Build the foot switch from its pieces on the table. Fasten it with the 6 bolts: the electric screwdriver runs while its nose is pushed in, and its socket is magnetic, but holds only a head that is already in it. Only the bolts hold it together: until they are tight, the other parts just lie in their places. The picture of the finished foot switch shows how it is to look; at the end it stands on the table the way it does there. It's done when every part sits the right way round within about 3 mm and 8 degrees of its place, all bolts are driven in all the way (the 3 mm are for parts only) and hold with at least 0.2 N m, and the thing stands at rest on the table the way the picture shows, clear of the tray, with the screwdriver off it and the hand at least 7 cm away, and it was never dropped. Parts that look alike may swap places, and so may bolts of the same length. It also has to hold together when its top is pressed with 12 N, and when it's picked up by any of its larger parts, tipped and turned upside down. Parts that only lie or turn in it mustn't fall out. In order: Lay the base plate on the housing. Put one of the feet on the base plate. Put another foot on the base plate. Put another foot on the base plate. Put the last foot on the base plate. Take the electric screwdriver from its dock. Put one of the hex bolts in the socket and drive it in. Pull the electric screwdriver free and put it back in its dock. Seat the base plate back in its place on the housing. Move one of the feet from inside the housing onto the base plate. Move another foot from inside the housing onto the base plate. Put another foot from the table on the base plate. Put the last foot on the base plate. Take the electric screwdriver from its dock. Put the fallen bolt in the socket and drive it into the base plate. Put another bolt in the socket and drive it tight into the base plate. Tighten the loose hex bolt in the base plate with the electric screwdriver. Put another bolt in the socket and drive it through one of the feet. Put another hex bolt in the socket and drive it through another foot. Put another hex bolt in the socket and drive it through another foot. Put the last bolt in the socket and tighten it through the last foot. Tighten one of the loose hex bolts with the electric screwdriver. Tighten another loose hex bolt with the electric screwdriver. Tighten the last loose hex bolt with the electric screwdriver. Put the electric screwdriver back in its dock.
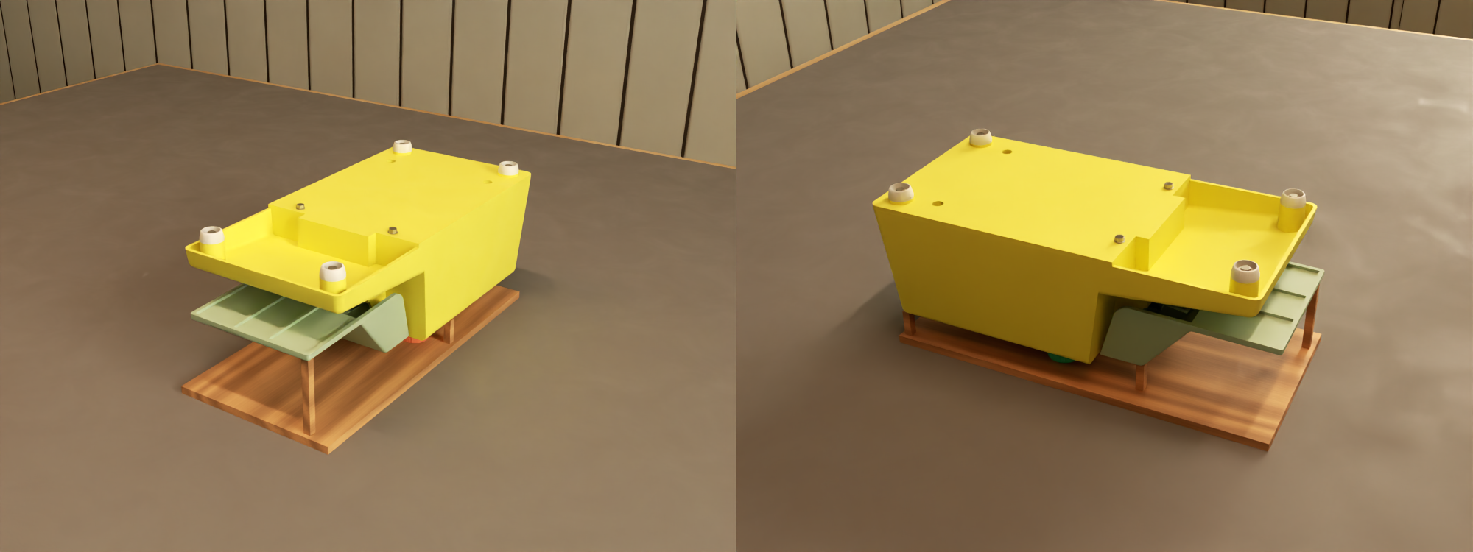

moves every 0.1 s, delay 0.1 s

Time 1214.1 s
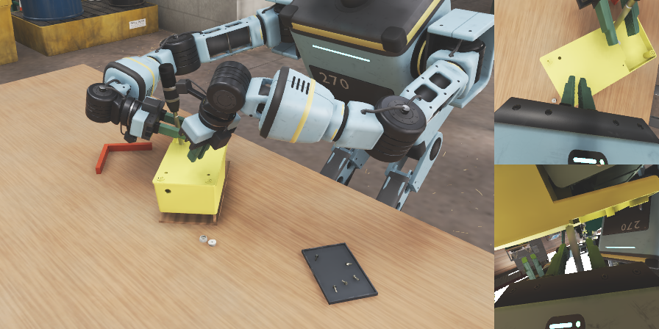C530 R470627505595529491512492599036e456603576 L474626473464586536571500570008e569599451

hold
hold
hold
hold
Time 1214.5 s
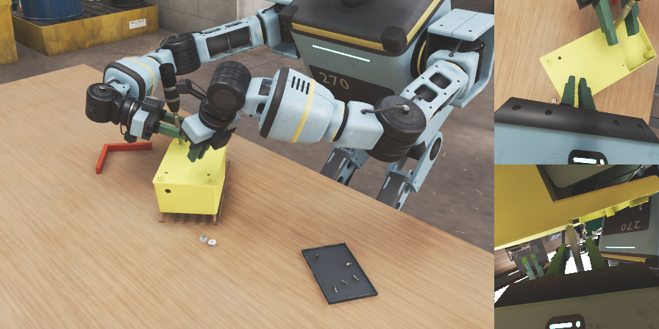C530 R470627505595529491512492599036e456603576 L474626473464586536571500570008e569599451

hold
hold
hold
hold
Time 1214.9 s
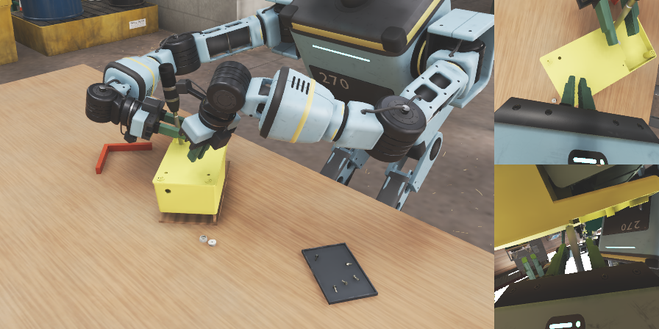C530 R470627505595529491512492599036e456603576 L474626473464586536571500570008e569599451

hold
hold
hold
hold
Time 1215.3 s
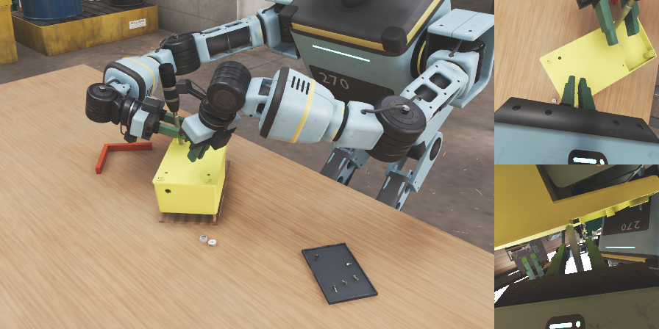C530 R470627505595529491512492599036e456603576 L474626473464586536571500570008e569599451

hold
hold
hold
hold
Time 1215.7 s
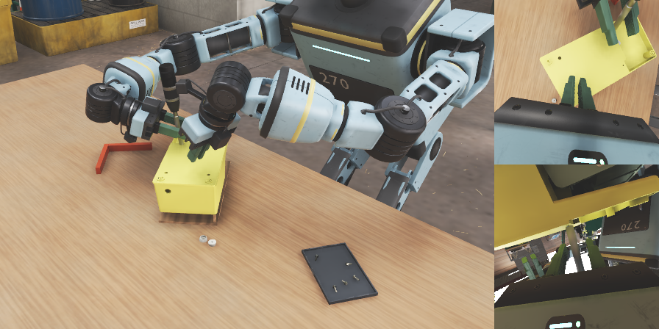C530 R470627505595529491512492599036e456603576 L474626473464586536571500570008e569599451

hold
hold
hold
hold
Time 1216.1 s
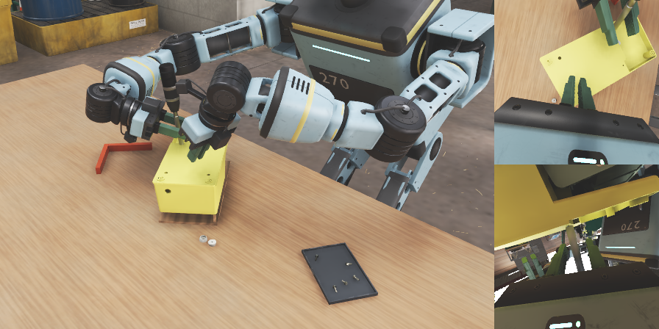C530 R470627505595529491512492599036e456603576 L474626473464586536571500570008e569599451

hold
hold
hold
hold
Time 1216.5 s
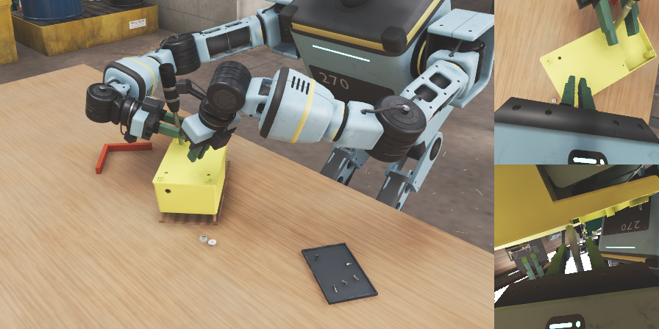C530 R470627505595529491512492599036e456603576 L474626473464586536571500570008e569599451

hold
hold
hold
hold
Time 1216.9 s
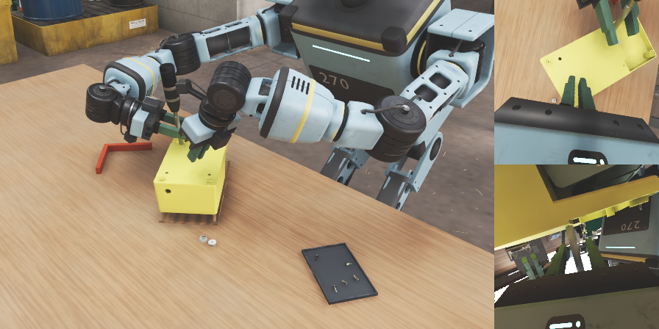C530 R470627505595529491512492599036e456603576 L474626473464586536571500570008e569599451

hold
hold
R500500500500500500524
hold
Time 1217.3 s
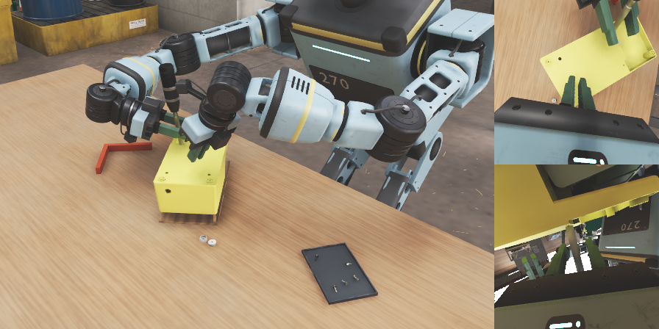C530 R470627505595529491512492599036e456603576 L474626473464586536571500570008e569599451

hold
hold
hold
hold
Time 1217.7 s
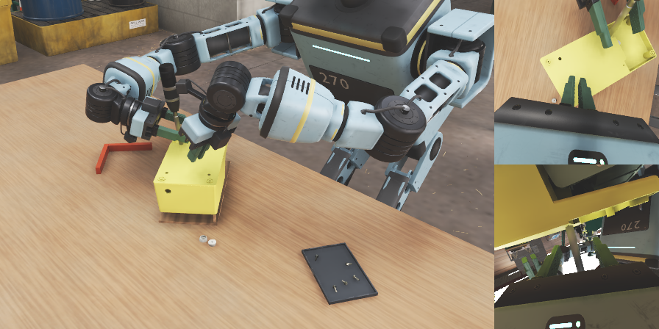C530 R470627505595529491512492599060e456603576 L474626473464586536571500570008e569599451

hold
hold
hold
hold
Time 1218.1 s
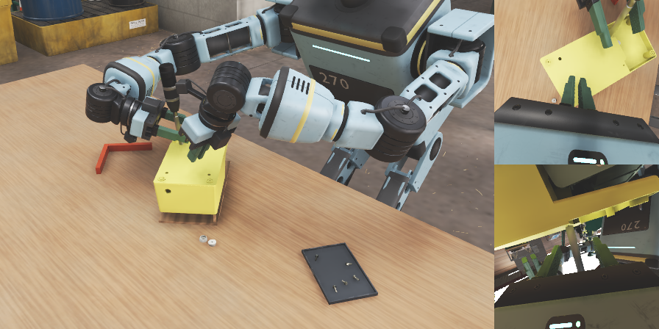C530 R470627505595529491512492599060e456603576 L474626473464586536571500570008e569599451

hold
hold
hold
hold
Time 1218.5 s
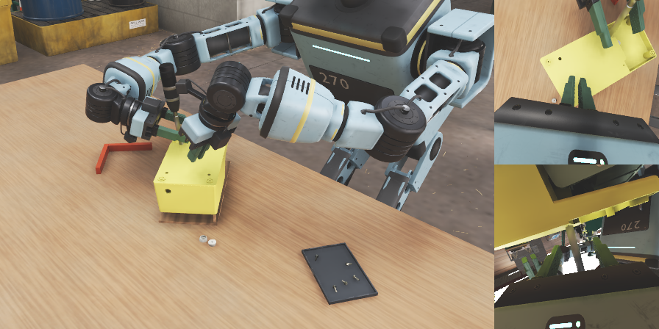C530 R470627505595529491512492599060e456603576 L474626473464586536571500570008e569599451

hold
hold
hold
hold
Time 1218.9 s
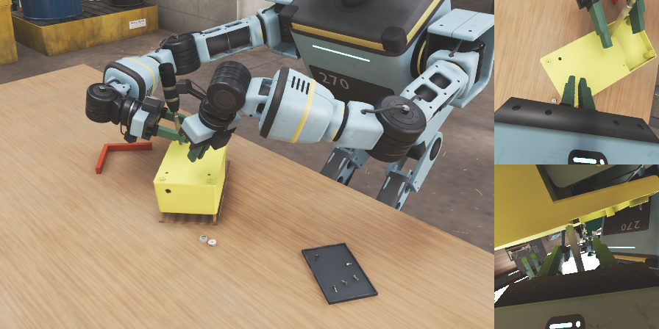C530 R470627505595529491512492599060e456603576 L474626473464586536571500570008e569599451

hold
hold
hold
hold
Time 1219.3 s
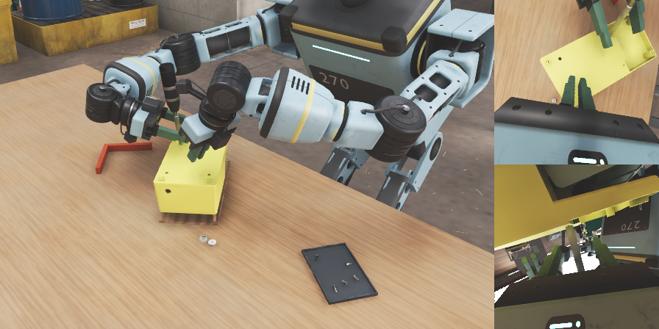C530 R470627505595529491512492599060e456603576 L474626473464586536571500570008e569599451

hold
hold
hold
hold
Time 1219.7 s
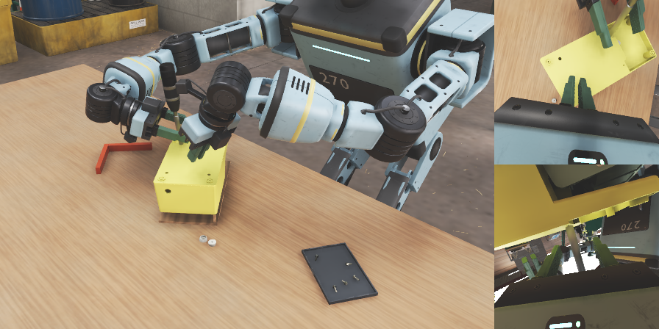C530 R470627505595529491512492599060e456603576 L474626473464586536571500570008e569599451

hold
hold
hold
hold
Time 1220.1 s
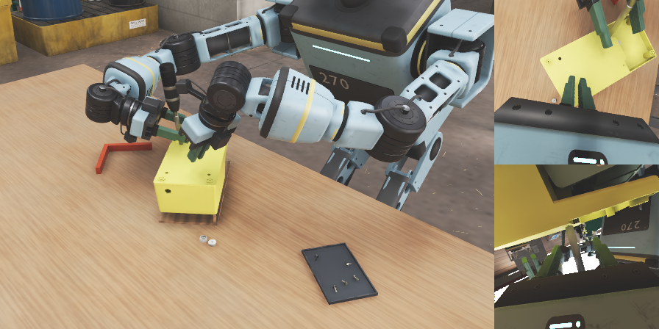C530 R470627505595529491512492599060e456603576 L474626473464586536571500570008e569599451

hold
hold
hold
hold
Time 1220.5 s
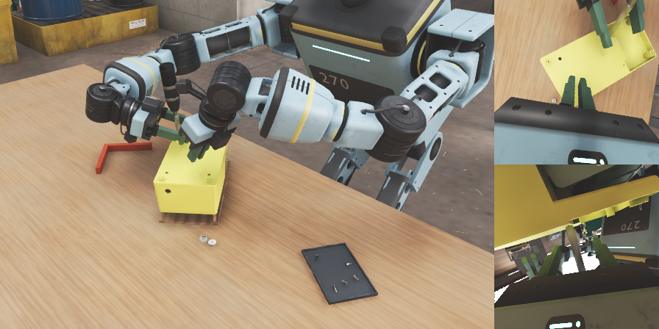C530 R470627505595529491512492599060e456603576 L474626473464586536571500570008e569599451

hold
hold
hold
R499500500500502500500 L501498499
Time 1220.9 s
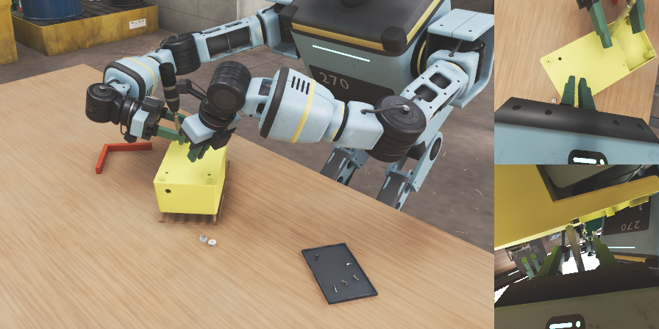C530 R470627505595529491512492599060e456603576 L474626473464586536571500570008e569599451

R497499499499505500500 L504495498
R495499500499509501500 L512491496
R493499500499512501500 L521488494
R492498500500514500500 L531489490
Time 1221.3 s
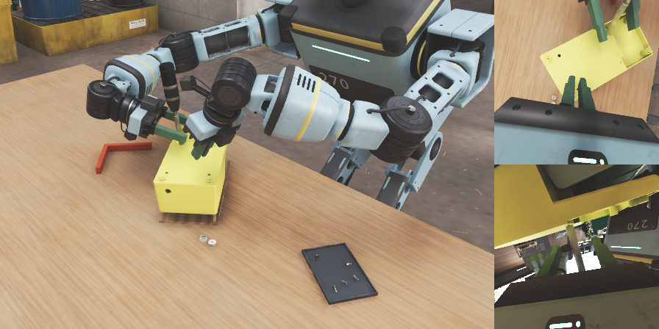C530 R468627505594530481521494597060e454604581 L477624472464586536571500570008e571598449

R492498499500516500500 L540492488
R493498499501517501500 L546497486
R493498500501516501500 L549502486
R493498502501516500500 L550507485
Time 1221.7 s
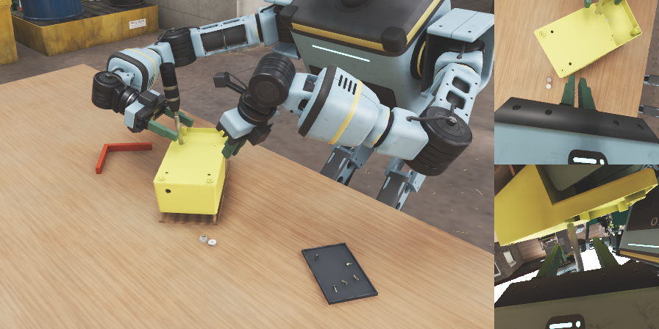C530 R465626504586531460544493590060e452604594 L495621467463586536571501570008e585600441

R492498504502516500500 L549510484
R491497506502516500500 L549510484
R490495507501516500500 L548510484
R490495510501516500500e501491535 L543510486
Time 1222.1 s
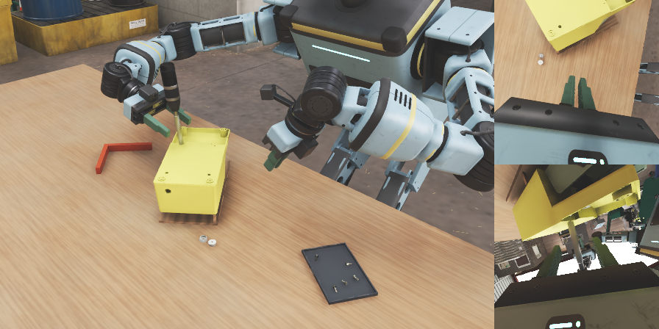C530 R462625506574532441564492576060e451603607 L516625460464586536571501570008e606604434

R489494513502516501500 L536508488
R489493515502515501500 L526506492
R490493516501514500500 L516503495
R492494517501513500500 L508502498
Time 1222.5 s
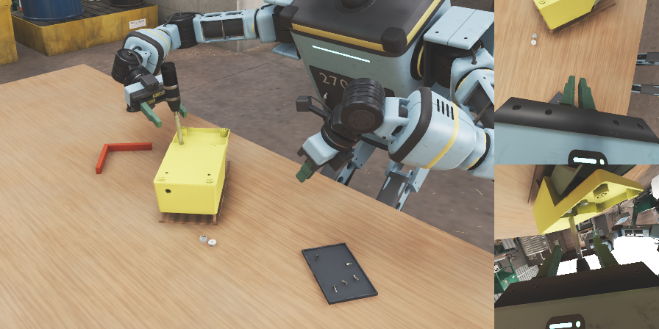C530 R457622512558534426580491559060e452599622 L530628455464586536571500570008e623606433

R493494518501512500500
R494494514501509500500
R496496509501505500500
R499498504500502500500 L500501499
